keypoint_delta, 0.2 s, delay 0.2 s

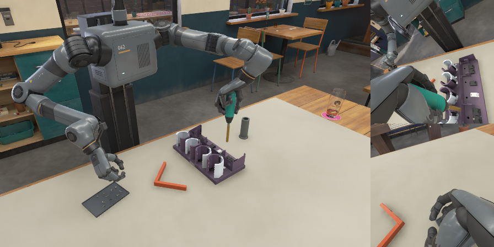R -243 649 731, 62 70 34, 13 33 -93, 3, tips 17 32 107, 25 60 109, 6 44 75, -13 41 66. L 168 457 863, 7 99 -14, 95 -11 -28, 28, tips 17 -25 123, 26 -71 124, 6 -69 124, -14 -43 56. Base. Camera 731, -1 51 86, 100 1 0

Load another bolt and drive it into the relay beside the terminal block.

R454511497445558438435547444t500500500i500500500m500500499r500500499 L535568503490501507519498493t503473491i500514496m499510497r500501501 B500500500
